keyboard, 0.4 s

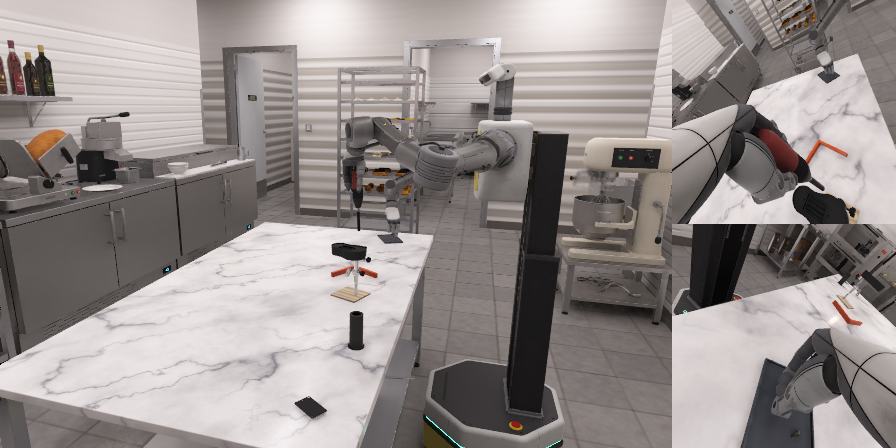R 302 642 2283, 0 100 3, -5 3 -100, 0, tips 19 45 122, 20 56 123, 7 48 69, -11 46 61. L 75 275 1608, 6 100 0, 24 -2 -97, 28, tips 16 -32 133, 24 -78 135, 6 -76 135, -11 -72 131. Base. Camera 1424, 0 24 97, 100 0 0

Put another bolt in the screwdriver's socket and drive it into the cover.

R> a30 r51 s45 i11 e2 j1 L> a34 r3 w71 l4 x15 thumb -1 0 1
